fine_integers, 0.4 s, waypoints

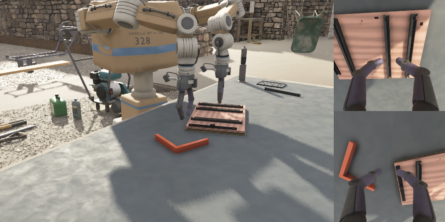R 485 -137 832, 0 0 -100, -40 92 0, 33, tips 0 -25 146, 0 24 146. L 431 104 832, 1 0 -100, -62 79 -1, 29, tips 0 23 146, 0 -22 146. Base. Camera 1257 -817 1196, -75 58 -33, 61 79 0
48522,-13747,83249,6423,-30721,-69,3253,0,-2480,14595,0,2433,14649,43103,10396,83178,-10211,29587,-116,2888,0,2337,14563,0,-2211,14606,0,0,0

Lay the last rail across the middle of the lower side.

48506,-13731,83262,6421,-30721,-71,3273,0,-2478,14600,0,2433,14678,42465,16263,83554,-9266,29902,-128,2422,0,2212,14632,0,-2158,14702,-3,-8,-2
